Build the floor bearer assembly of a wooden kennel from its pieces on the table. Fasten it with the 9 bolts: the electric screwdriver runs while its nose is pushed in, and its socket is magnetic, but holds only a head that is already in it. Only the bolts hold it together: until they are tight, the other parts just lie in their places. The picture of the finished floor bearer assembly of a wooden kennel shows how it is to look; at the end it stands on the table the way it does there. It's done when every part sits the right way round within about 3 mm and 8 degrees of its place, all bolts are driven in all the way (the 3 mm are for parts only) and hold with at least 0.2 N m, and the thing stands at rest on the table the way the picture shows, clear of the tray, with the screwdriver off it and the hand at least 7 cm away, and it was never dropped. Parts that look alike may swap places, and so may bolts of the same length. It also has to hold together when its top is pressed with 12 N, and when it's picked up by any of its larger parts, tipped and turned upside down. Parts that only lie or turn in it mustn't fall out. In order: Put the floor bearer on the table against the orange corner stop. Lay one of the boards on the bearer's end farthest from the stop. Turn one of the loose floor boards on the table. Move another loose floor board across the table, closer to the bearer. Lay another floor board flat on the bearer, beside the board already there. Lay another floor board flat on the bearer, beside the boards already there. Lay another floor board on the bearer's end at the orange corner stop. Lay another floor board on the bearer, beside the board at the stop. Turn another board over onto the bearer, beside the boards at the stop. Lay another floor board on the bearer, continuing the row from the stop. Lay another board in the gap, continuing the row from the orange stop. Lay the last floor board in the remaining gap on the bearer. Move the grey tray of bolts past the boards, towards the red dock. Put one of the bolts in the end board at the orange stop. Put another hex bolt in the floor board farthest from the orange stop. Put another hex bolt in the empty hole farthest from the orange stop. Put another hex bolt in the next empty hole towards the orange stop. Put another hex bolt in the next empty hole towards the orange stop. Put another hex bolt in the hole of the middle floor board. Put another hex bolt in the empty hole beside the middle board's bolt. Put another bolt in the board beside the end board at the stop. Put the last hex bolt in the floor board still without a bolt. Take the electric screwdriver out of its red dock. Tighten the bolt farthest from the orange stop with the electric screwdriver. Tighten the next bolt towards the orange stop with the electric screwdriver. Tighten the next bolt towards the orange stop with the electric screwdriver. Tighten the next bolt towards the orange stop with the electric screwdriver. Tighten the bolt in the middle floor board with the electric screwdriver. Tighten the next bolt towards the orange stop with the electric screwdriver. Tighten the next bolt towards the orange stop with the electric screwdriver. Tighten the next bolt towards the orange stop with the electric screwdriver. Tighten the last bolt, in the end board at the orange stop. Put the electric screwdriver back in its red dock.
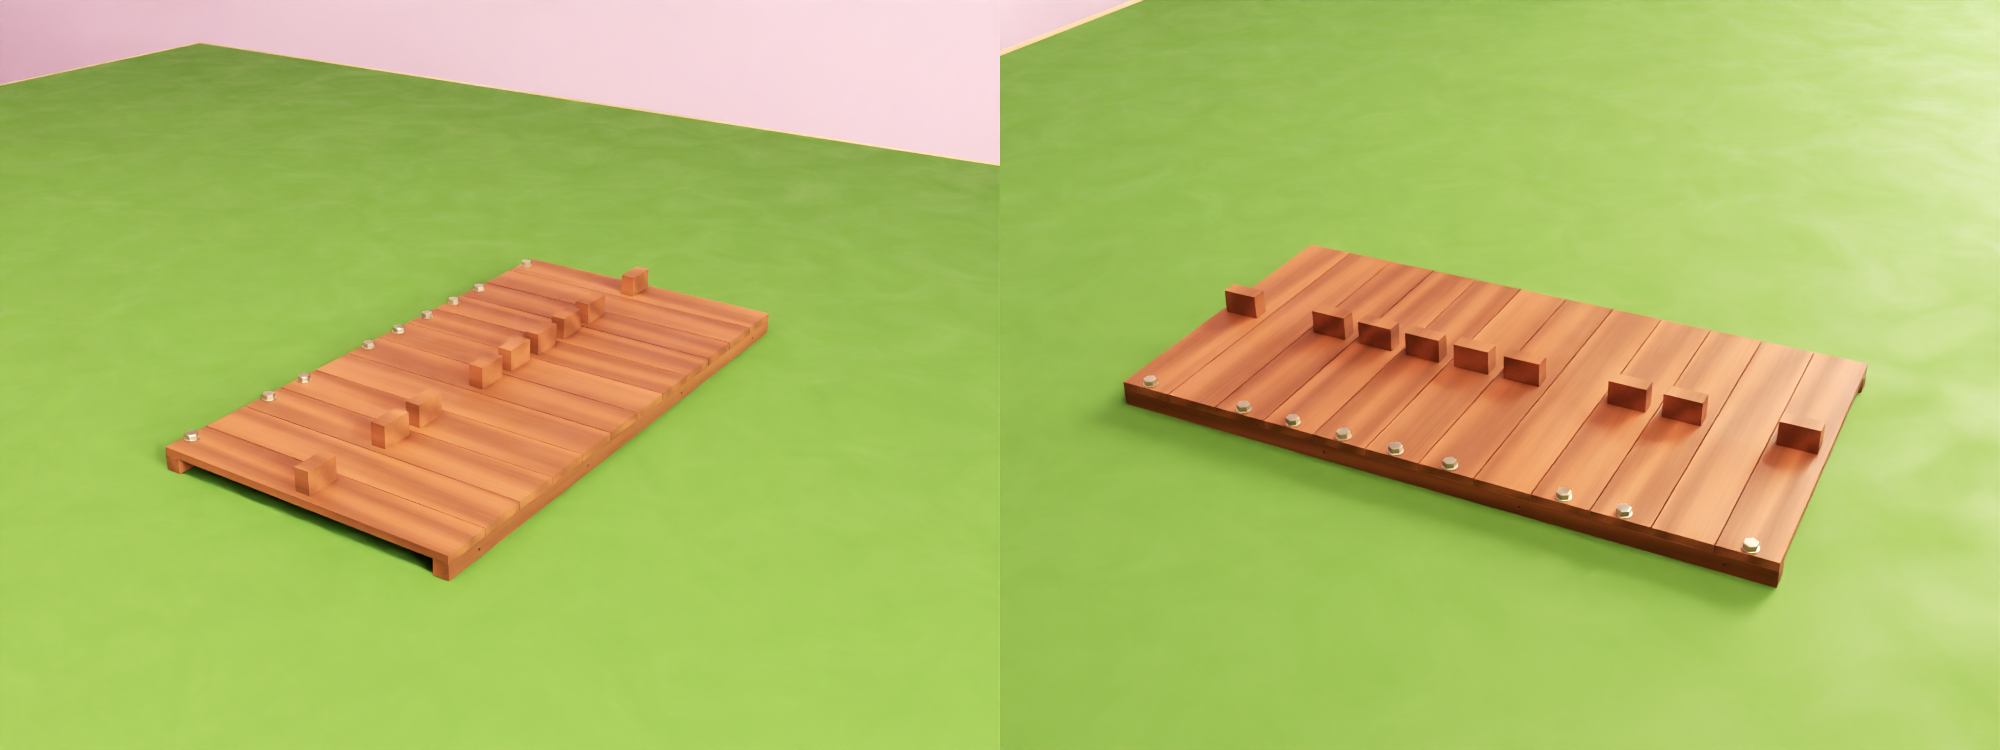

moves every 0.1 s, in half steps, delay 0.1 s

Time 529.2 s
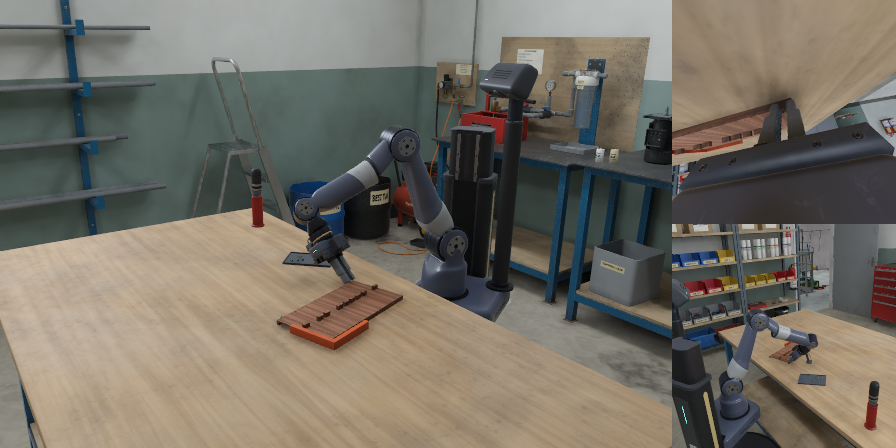C517 R510662631553575460561499579011e546575681

R500496500
R500494502
R500490502
R498484502
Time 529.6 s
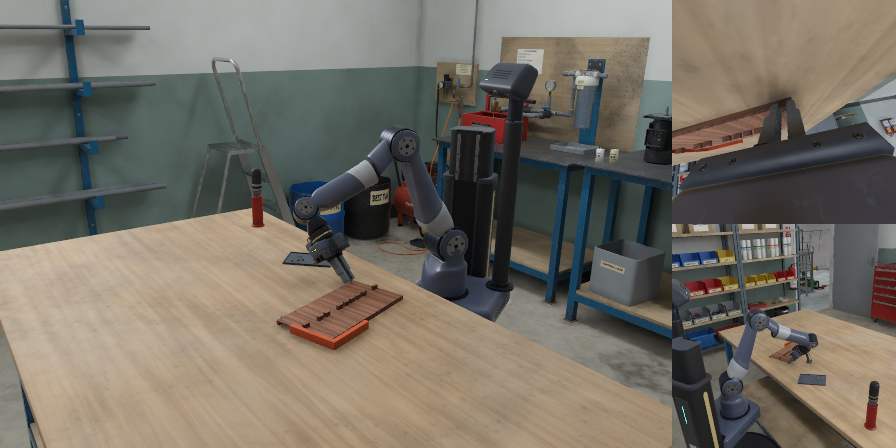C517 R510662631553575460561499579011e547575681

R496480502
R494480502
R494482500
R494486500
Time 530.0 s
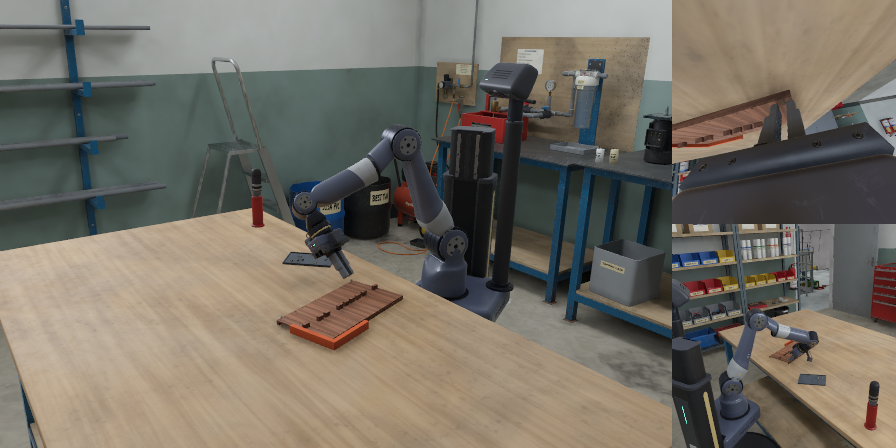C517 R509658631553575460561499579011e548574682

hold
R500498500
hold
hold
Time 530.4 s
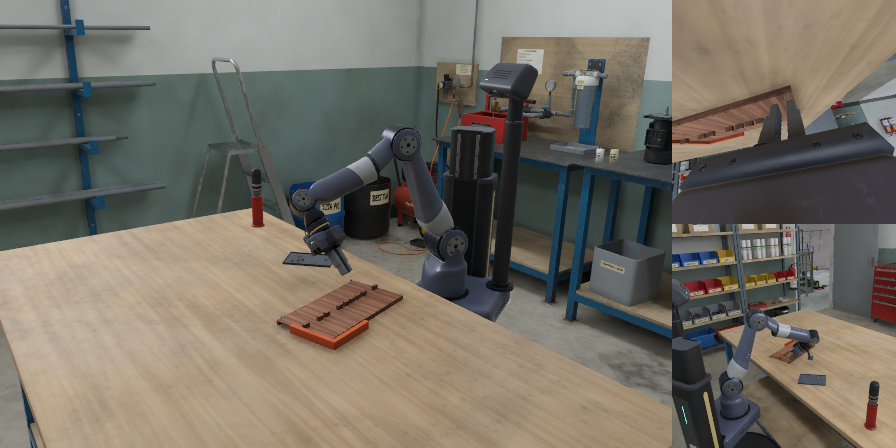C517 R508656631553575460561499579011e548574682

hold
hold
hold
hold
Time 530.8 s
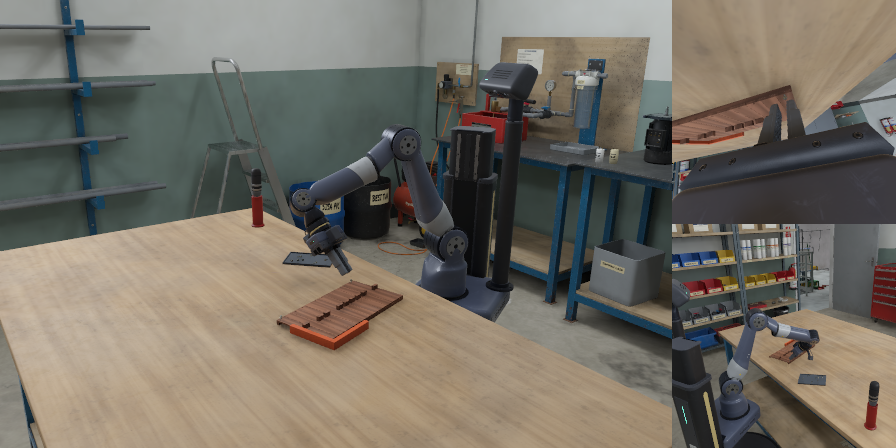C517 R508656631553575460561499579011e548574682

hold
hold
hold
hold
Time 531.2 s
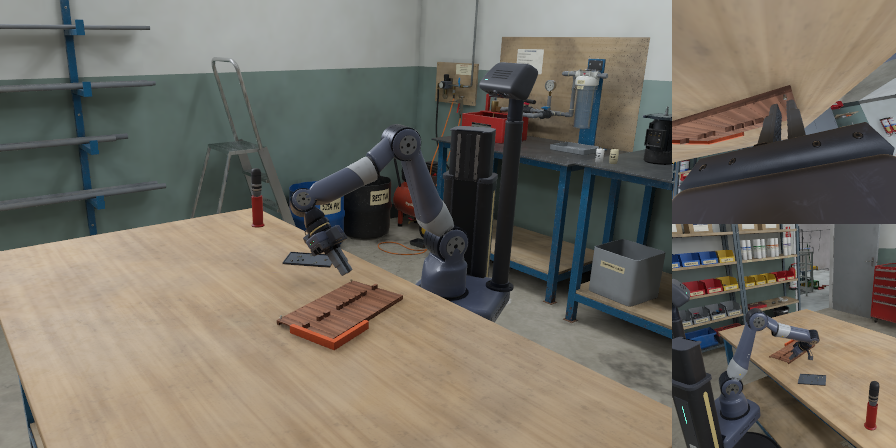C517 R508656631553575460561499579011e548574682

hold
hold
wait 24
R498490504
R497474508
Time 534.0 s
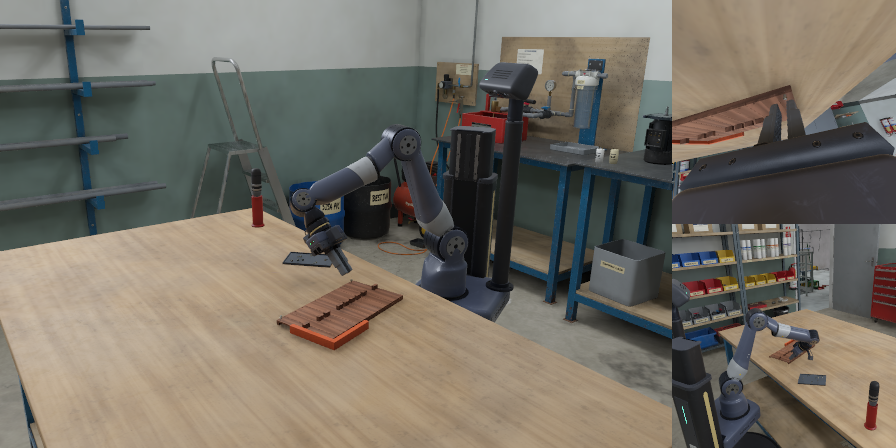C517 R508656631553575460561499579011e548574682

R486468525505500512500
R465474552516502531500
R453486573523500545500
R447494584528496554500
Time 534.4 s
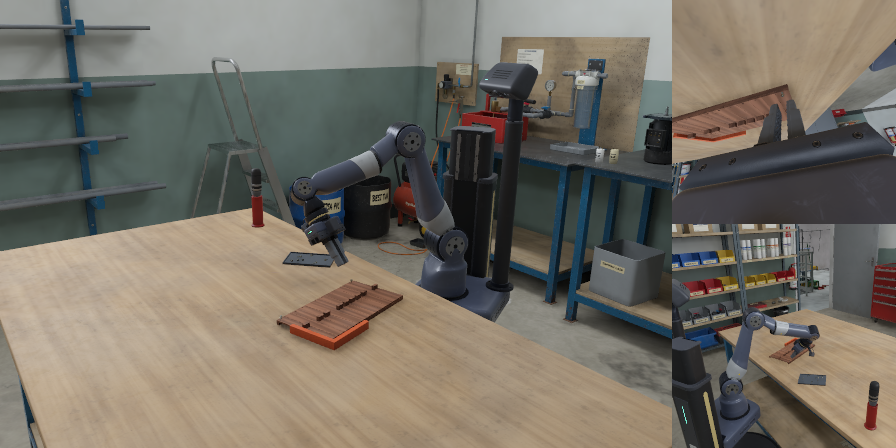C517 R503651639541585466561502579011e555570686

R445500584530494558500
R445502580532490560500
R447502576532484560500
R449500571532480558500
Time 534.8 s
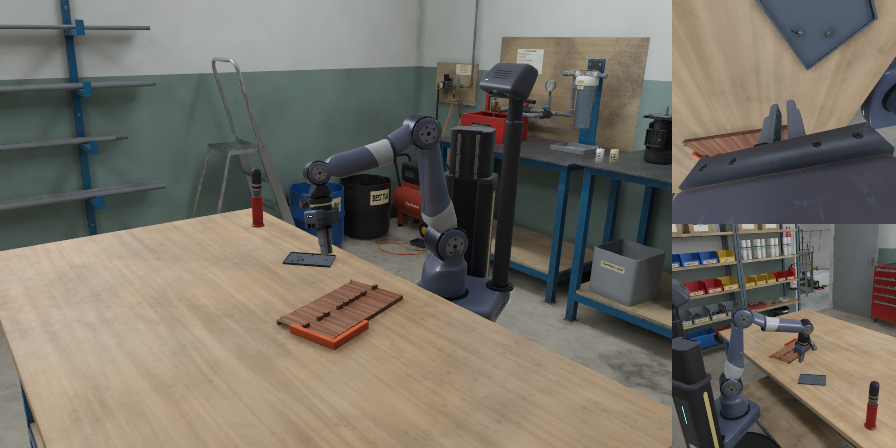C517 R491651657502599488554509584011e568566690

R453498571532478556500
R451498573532474554500
R453496573529472550500
R458496565525474542500
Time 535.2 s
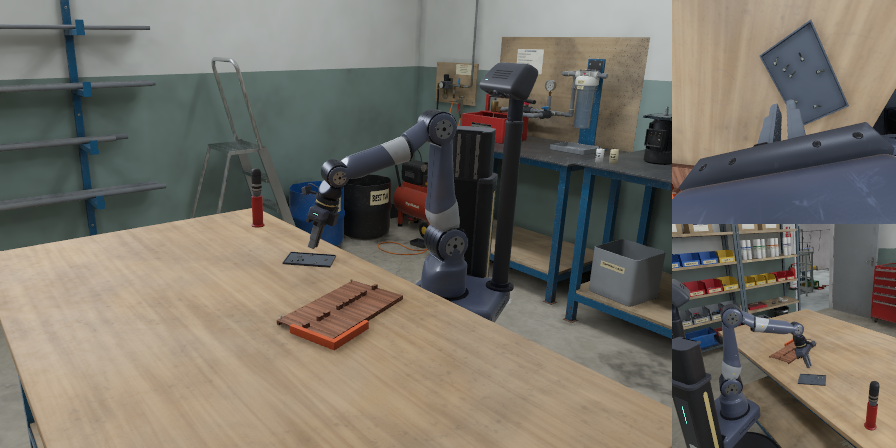C517 R480651673462592506534507594011e578564694

R465498554520478533500
R474500538516484523500
R485504521509492513500
R493502509504496506500
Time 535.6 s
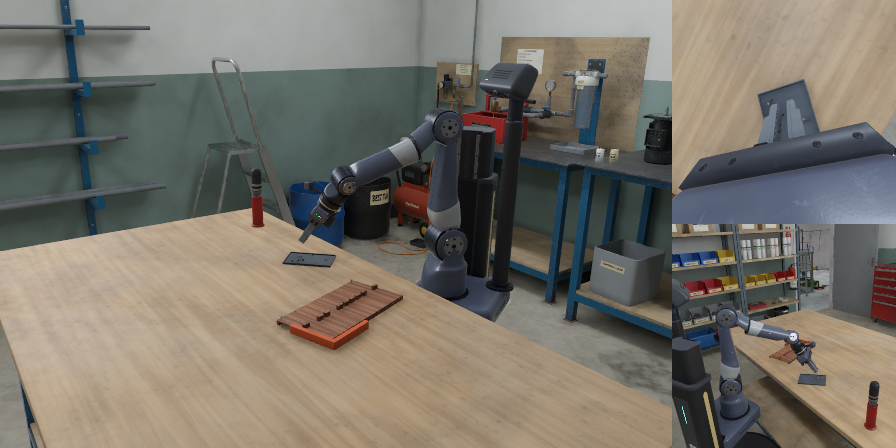C517 R473651683442581511519500598011e580564695

hold
hold
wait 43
R500502500
R498508500
